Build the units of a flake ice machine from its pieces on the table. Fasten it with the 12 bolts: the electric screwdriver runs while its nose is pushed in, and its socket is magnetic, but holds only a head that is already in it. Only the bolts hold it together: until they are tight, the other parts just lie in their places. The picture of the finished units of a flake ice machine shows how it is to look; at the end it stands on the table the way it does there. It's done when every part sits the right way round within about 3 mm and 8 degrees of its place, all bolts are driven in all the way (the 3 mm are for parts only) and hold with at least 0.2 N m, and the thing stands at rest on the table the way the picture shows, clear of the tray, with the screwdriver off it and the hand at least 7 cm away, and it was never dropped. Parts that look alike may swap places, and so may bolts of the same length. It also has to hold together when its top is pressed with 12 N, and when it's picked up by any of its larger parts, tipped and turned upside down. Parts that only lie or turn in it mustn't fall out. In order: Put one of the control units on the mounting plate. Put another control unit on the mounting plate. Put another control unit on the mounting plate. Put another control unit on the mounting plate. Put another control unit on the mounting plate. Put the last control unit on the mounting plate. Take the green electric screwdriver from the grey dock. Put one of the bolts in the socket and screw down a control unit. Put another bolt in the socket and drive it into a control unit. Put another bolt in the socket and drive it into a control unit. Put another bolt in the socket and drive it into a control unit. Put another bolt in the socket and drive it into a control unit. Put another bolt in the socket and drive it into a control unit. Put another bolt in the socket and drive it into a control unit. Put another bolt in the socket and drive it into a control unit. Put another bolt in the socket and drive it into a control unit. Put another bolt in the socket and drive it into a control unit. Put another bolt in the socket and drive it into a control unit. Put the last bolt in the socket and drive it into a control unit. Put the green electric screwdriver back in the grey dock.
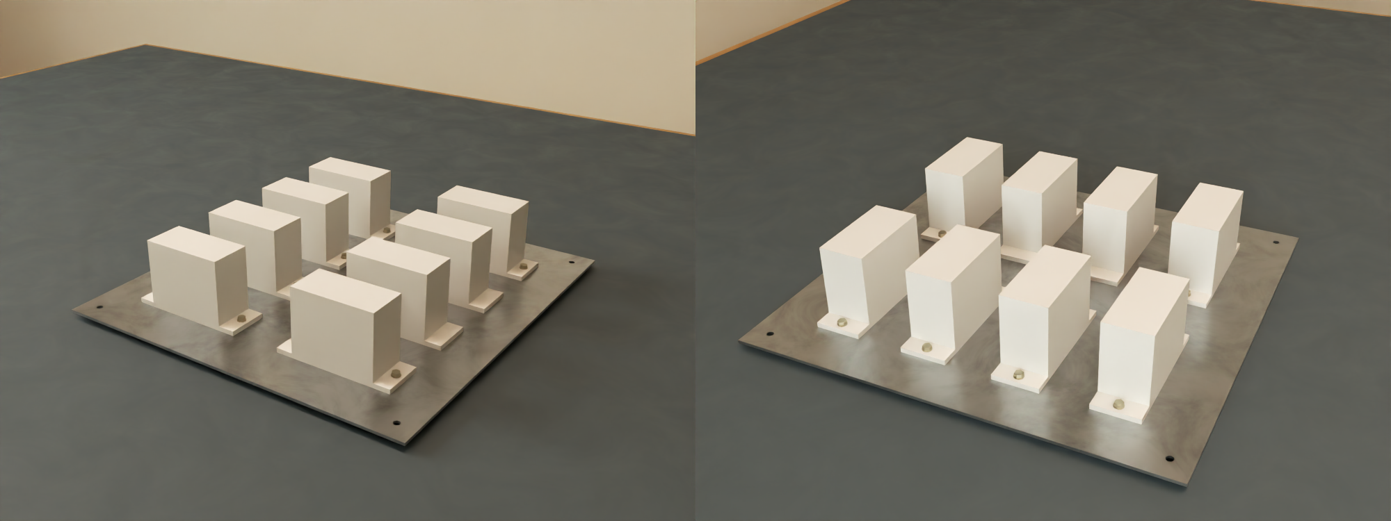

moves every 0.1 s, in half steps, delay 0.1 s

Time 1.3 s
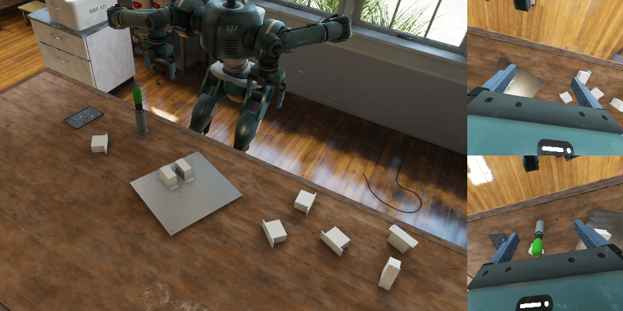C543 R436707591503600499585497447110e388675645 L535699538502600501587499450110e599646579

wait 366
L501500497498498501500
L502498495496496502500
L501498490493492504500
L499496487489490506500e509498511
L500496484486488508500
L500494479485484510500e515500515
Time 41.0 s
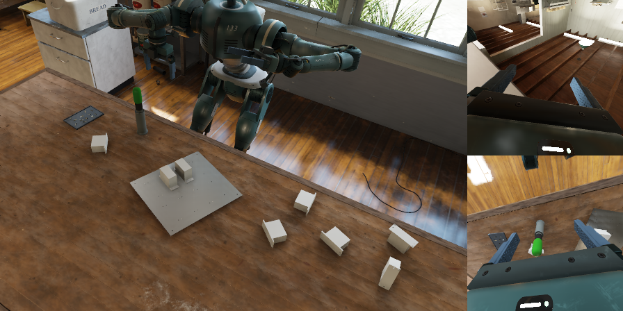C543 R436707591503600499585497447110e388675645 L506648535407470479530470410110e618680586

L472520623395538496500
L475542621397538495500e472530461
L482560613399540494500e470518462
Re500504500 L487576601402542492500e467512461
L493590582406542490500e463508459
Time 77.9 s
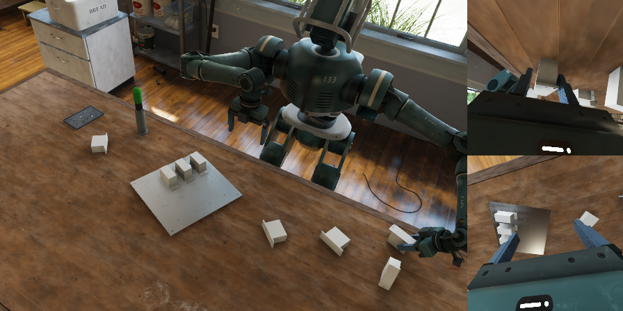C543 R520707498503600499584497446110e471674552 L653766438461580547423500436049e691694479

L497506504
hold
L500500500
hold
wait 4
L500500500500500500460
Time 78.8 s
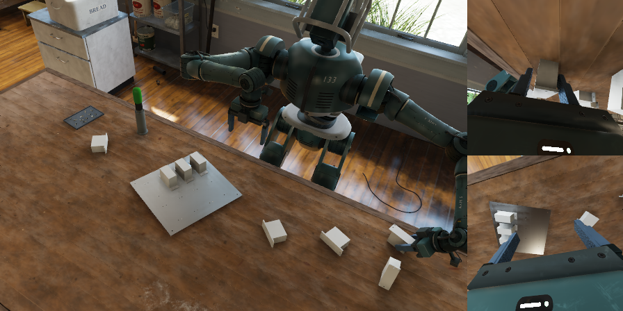C543 R520707498503600499584497446110e471674552 L653767439461580546423500436049e691694479

L500500500500500500460
L500500500500500500460
L500500500500500500463
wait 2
L500496500
L500488500
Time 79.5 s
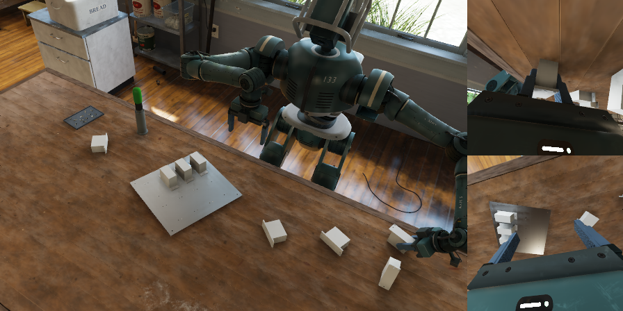C543 R520707498503600499584497446110e471674552 L653767439461580546423500436033e691694479

L500474500
L500456500
L502450499
L501458502
L500474500
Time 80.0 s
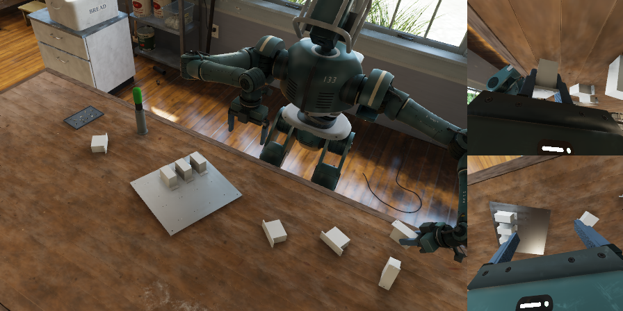C543 R520707498503600499584497446110e471674552 L653759439462580546423500436033e693692481

L500488500
hold
hold
hold
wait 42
L500498500499500498500
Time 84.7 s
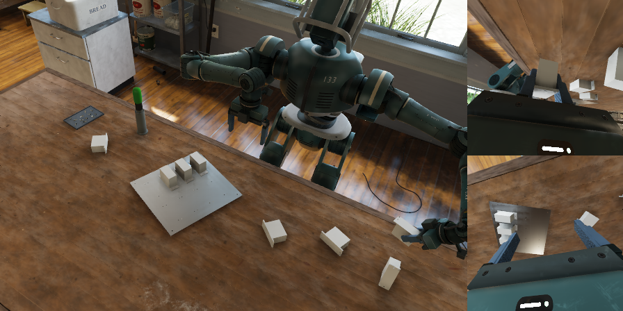C543 R520707498503600499584497446110e471674552 L653756439461580546423500436033e693691482

L500496500496498493500
L500496500491498484500
L501492502480494468500
L501486502469490453500
L503480501460488444500
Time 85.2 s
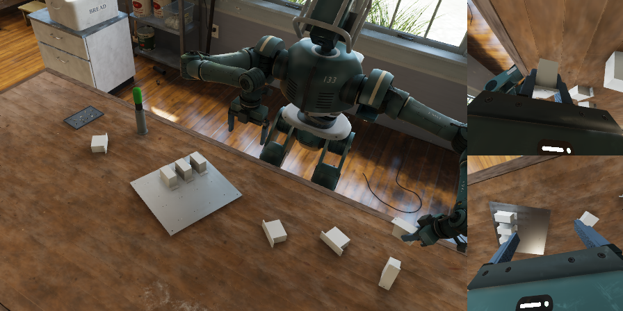C543 R520707498503600499584497446110e471674552 L653755439475590536426506433033e695689484

L503480501455486440500
L502476499454484441500
L502474499449484441500
L504474498448486444500
L502476499450486450500
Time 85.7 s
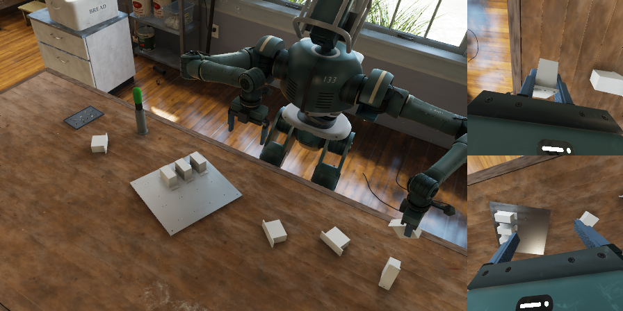C543 R520707498503600499584497446110e471674552 L653750439524597494441510420033e699686488

L502488499454488459500
L500504500462492468500
L500524500476496481500
L500540500488498491500
L500544500495498496500
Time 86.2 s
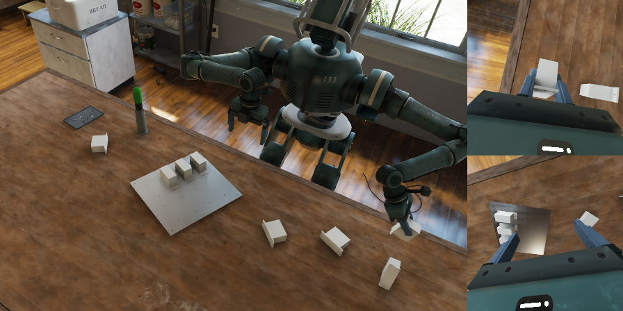C543 R520707498503600499584497446110e471674552 L653751439551579468449498414033e695690483

L500540500
L498530501
L501518502
L500508500
L500502500
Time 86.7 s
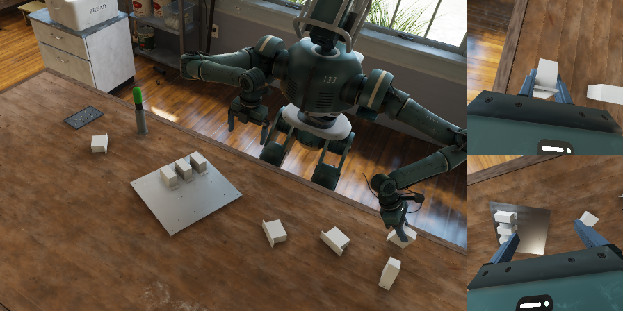C543 R520707498503600499584497446110e471674552 L653759439553578467449498414033e693693481

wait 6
L500500500
hold
L500502500
L500506500
L500508500
L500508500
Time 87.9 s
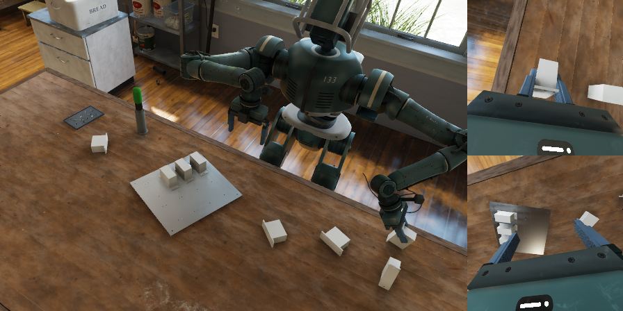C543 R520707498503600499584497446110e471674552 L653760439553578467449498414033e693693481

L500510500
L500510500e495496496
L500508500
L500500500
hold
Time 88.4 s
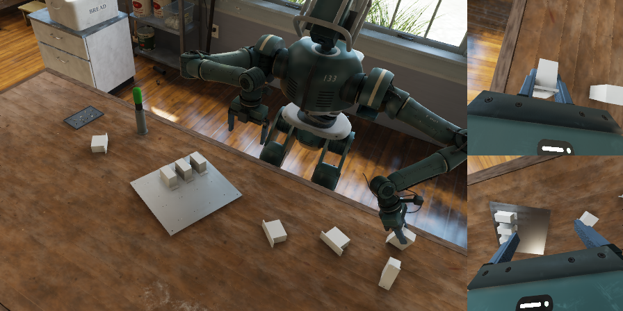C543 R520707498503600499584497446110e471673553 L654762439553578467449498414033e692692481

hold
hold
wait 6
L499500498500500500515e501508502
hold
hold
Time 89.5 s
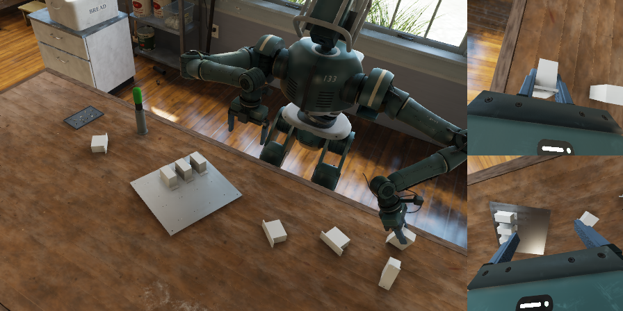C543 R520707498503600499584497446110e471674553 L653762439553578467449498414038e692693481

hold
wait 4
L499498503
L497492504
L489476506
L482456510
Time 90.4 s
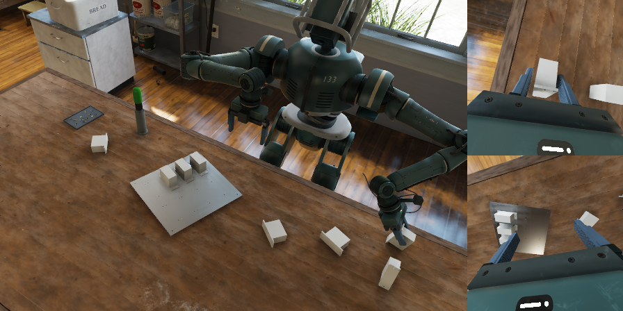C543 R520707498503600499584497446110e471674552 L653761439553578467449498414048e692693481

L479444512501500502500
L483442511504500507500
L494446506514500522500
L511454494527500540500
L521464488535500556500
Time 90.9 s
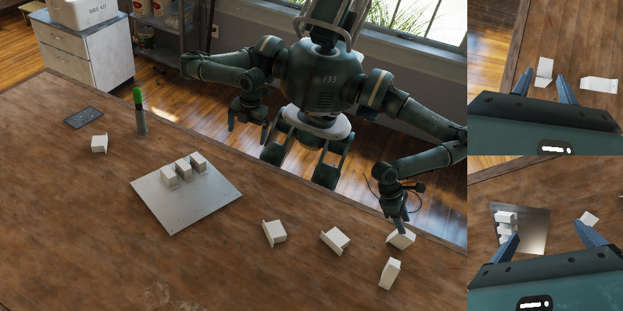C543 R520707498503600499584497446110e471674552 L649748442547583470449498414048e694690483

L525478484538500566500
L525488484538498568500
L525492484538498568500e517492532
L525492484539500567500
L525492484539500567500
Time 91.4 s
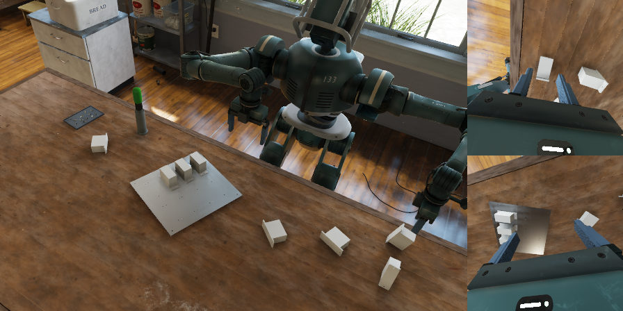C543 R520707498503600499584497446110e471674552 L656741438494600503451500413048e704681496

L525498484538500566500
L525510484537500562500
L524516485533500555500
L520518487525500546500
L516514491517500532500
